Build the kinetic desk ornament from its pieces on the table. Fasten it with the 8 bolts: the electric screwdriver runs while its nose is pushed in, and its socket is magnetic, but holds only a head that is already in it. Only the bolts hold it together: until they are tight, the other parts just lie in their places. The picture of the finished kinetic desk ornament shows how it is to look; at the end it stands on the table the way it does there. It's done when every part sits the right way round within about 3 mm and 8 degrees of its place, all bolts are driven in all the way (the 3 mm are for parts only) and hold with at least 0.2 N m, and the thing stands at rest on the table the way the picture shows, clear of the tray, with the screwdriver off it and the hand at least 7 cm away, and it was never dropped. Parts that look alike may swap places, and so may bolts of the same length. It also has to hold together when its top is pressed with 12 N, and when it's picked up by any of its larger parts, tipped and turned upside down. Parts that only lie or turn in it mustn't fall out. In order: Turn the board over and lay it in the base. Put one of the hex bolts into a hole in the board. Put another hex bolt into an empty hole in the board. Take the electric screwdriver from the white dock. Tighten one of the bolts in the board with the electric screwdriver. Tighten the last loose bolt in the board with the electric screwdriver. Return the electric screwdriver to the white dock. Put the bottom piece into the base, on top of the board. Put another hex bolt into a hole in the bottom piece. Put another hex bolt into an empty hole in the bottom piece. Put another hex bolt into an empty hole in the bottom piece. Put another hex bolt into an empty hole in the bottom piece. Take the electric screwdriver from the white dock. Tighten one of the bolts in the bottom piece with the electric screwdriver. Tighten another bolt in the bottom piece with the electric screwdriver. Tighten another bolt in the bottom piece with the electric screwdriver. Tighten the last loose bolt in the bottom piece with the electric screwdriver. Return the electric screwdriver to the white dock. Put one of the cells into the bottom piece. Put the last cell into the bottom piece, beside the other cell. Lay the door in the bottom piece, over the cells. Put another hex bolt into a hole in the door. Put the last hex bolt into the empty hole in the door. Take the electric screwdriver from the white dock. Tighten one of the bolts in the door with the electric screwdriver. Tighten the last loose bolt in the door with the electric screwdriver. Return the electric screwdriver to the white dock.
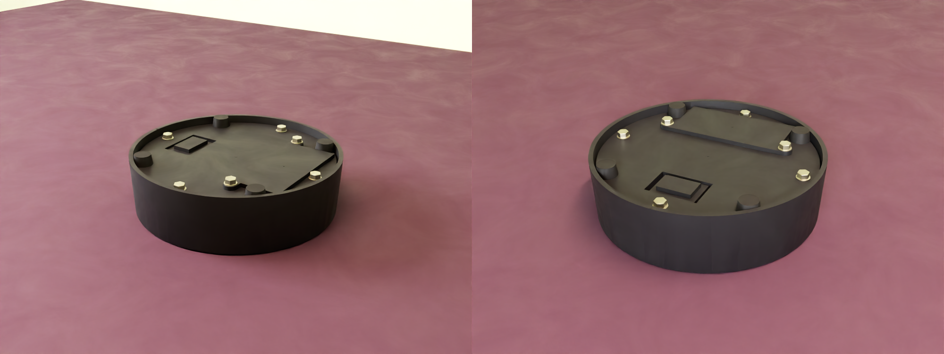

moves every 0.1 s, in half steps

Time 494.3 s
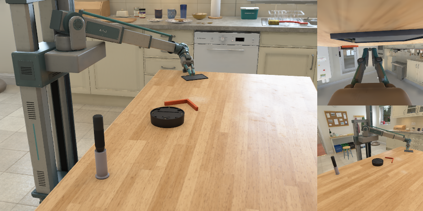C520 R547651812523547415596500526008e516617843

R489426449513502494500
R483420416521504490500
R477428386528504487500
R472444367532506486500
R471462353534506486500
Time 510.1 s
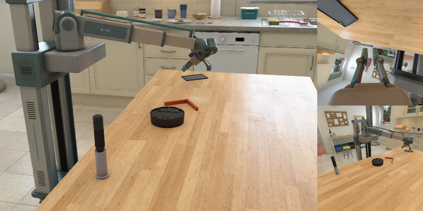C520 R533637788439565546463527411013e543594754

R518510641486518543500
R518520633485518541500
R517530625485516541500
R514546611488514537500
R514560599489510530500
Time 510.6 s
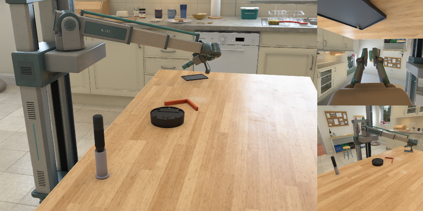C520 R537642812428552547449507414013e554605776

R511568573492508522500
R509566549494506513500
R504554524
R502542510
R502526502
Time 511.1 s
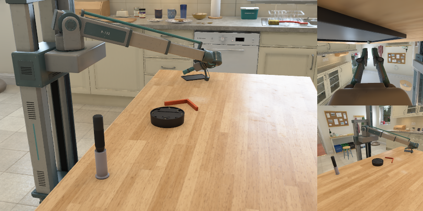C520 R538652820426547548446500416013e558618784

R502514500500500500500
hold
R500502500
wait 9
R500506500
R500514500500502500500
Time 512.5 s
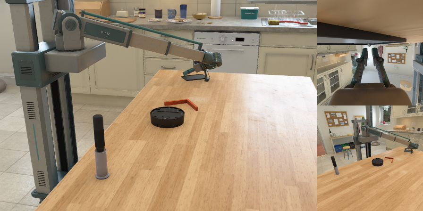C520 R538654820426547548446500416013e558619784

R500518500
R500518500
R500512500
hold
hold
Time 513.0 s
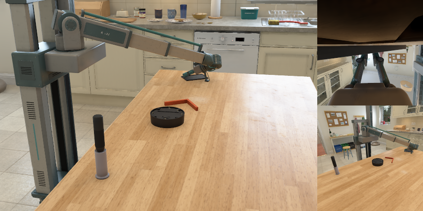C520 R538656820426547548445500416013e558622784

R500502500500500500487
hold
hold
hold
hold
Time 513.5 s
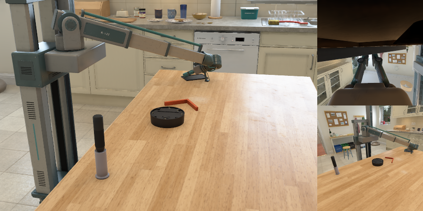C520 R538657820426547548445500416008e558622784

hold
R500498502
R502488502500504500500
R502482502500510500500
R504482499500520500500
R504488497500530500500
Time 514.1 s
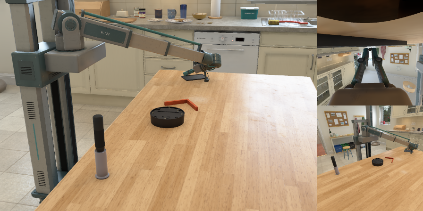C520 R538654820429547552441500419008e557620783

R506494497500540500500
R507498495500546500500
R507498495500550500500
R508500497500550500500
R508502497500548500500
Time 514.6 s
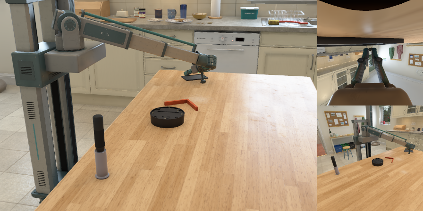C520 R539654819447547571420500440008e548619773

R508506497500540500500
R506514497500530500500
R502518498500520500514
R502516500500510500506
R500508500
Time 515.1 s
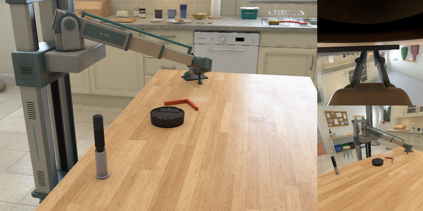C520 R540656819460547578411500454023e541621767

hold
R500500500
hold
hold
hold
hold
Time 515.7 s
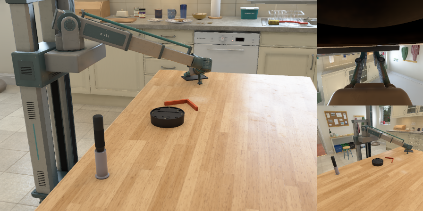C520 R540656819460547578411500454013e541621767

hold
R500500500500496500500
R502500500500484500500
R502498500500470500500
R502500502500458500500
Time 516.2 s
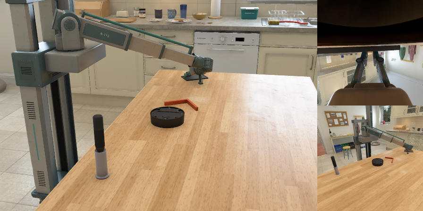C520 R540656819455547576414500449014e543621768

R502500502500454500500
R502500502500452500500
R502500500500456500500
R502500500500462500500
R500500500500470500500
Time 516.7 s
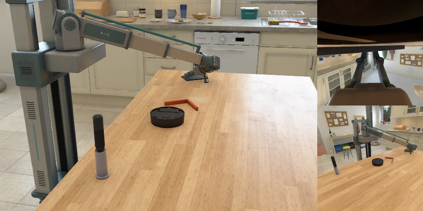C520 R541656819436547560432500427014e555622777

hold
hold
hold
hold
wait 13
R500500500500498500486
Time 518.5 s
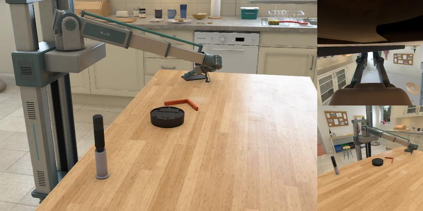C520 R541656819431547555438500422014e558622780

hold
hold
hold
hold
hold
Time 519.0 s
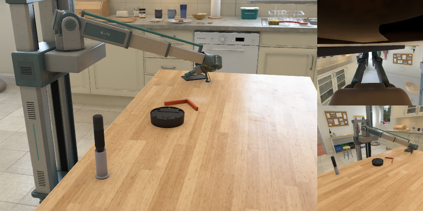C520 R541656819431547554439500421008e558622780

hold
R502498500
R502492502
R502482502
R502474502
R500474500
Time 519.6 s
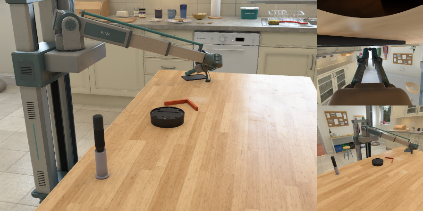C520 R541654819431547554439500421008e558620780

hold
hold
hold
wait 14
R500496500
R499480496498502502500
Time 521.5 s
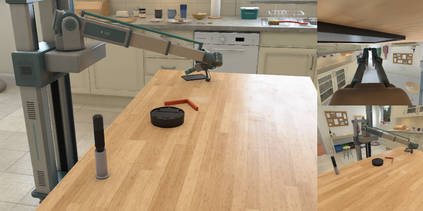C520 R541652819431547554439500421008e558618780

R497456486494502503500
R490434459485506505500
R481420430475512507500
R472426401465516508500
R464440383457520512500
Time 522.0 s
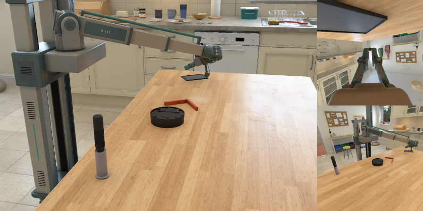C520 R539641811432551553435490425008e555606774

R462460373454522513500
R464476368452524513500
R463486364451526511500
R463490364451526509500
R463494364451528509500
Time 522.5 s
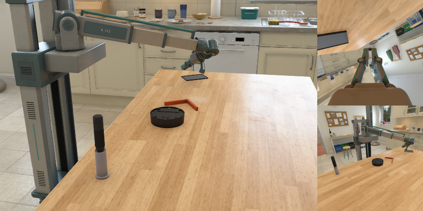C520 R532636787435561546426465443008e545596755

R463496366453528509500
R463498366453530509500
R463498366454530506500
R464498368454532506500
R464498368454532504500
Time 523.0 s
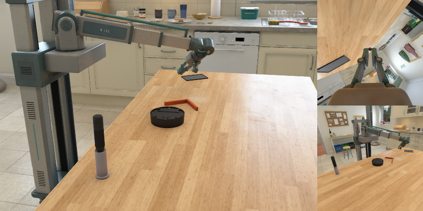C520 R525635762440570539420447472008e535590736

R465500366454534504500
R465500364456534504500
R465500364456534502500
R463498364458536502500
R463498364457536500500
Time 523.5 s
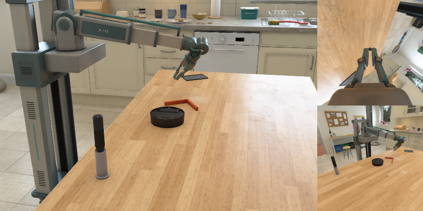C520 R519635736446579530419442506008e524586719

R463498364459538499500
R463500364459538499500
R463500364459538499500
R463502366459540497500
R463504366460540495500
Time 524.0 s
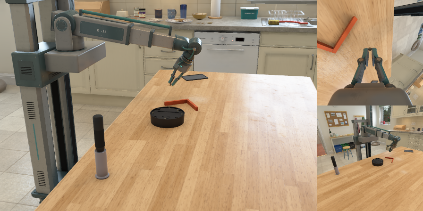C520 R512635711453586521424449541008e514582702

R461504367462542495500
R461502367462542493500
R461500367464542492500
R464498368464542492500
R464498368466542492500
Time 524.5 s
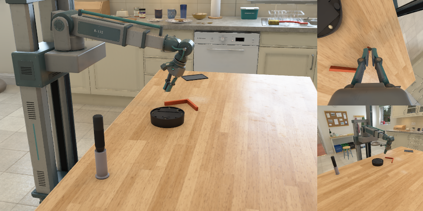C520 R505635686462592512438465571008e502579685

R466500368466544490500
R466504368468544490500
R468510370469542487500
R473524387474536489500
R479538408478530492500
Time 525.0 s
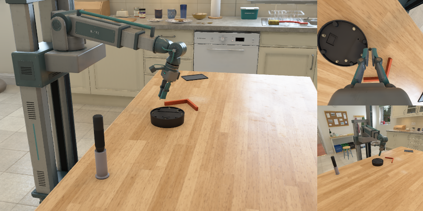C520 R499636662470595503460485590008e492578670

R487542441485520495500
R494538467
R499532486
R499526496
R502518500
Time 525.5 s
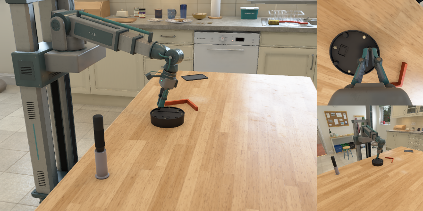C520 R497643654472596499467492594008e490584665

hold
R500506500
hold
hold
R500500500
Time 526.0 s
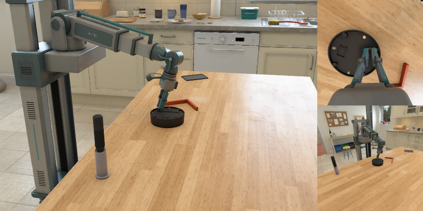C520 R497645654472596499467492594008e490585665

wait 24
R500504500
R500508500
R500510500
R500510500
R500508500
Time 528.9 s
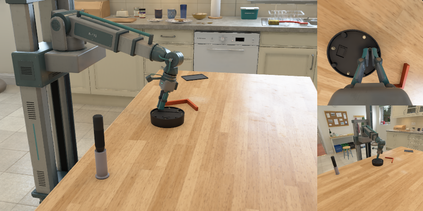C520 R497646654472596499467492594008e490586665

hold
hold
hold
hold
hold
hold
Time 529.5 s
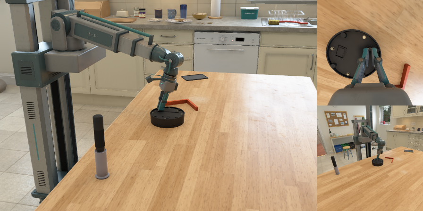C520 R497647654472596499467492594008e490586665

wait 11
R500502500500500500514
R500502500500500500507
hold
hold
hold
hold
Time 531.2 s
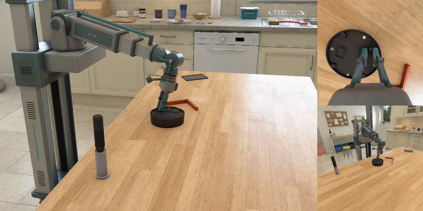C520 R497647654472596499467492594015e490587665

hold
hold
hold
hold
hold
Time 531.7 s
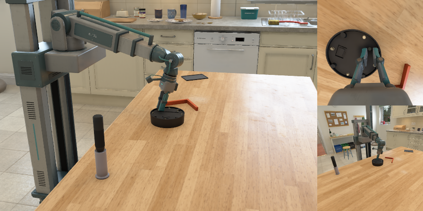C520 R497647654472596499467492594015e490587665

hold
hold
hold
hold
hold
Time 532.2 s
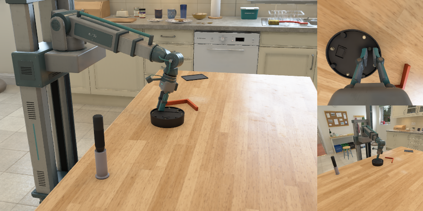C520 R497647654472596499467492594015e490587665

hold
hold
hold
hold
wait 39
R500490500
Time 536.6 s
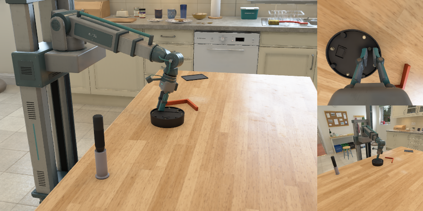C520 R497647654472596499467492594015e490587665

R502468500
R499438496
R496404489
R487380476500500498503
R478370455501500496500
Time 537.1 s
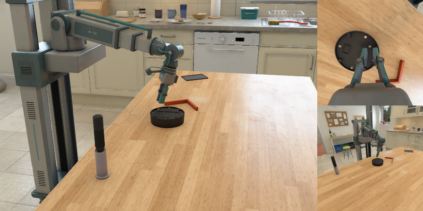C520 R497635653473596499467492594015e490577664

R468372435501500496507
R460380414501498496500
R457392396501498494504
R452408383501498494500
R448422373501498494504
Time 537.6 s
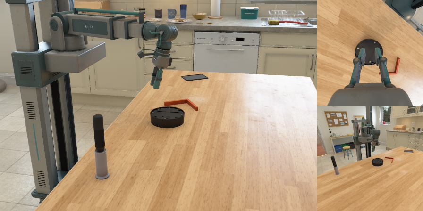C520 R490613637477597500466492594026e482558651

R443438366501498494500
R440448363499498492504
R440456359499498492500
R441460354499498492503
R442464352501496492500
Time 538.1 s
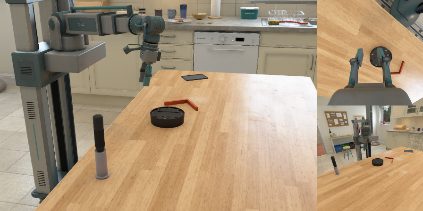C520 R479602612482598500465494593040e472549629

R442466352501496492504
R440472352501496492500
R438478353499498492504
R437482355499498492500
R435486355499498492500
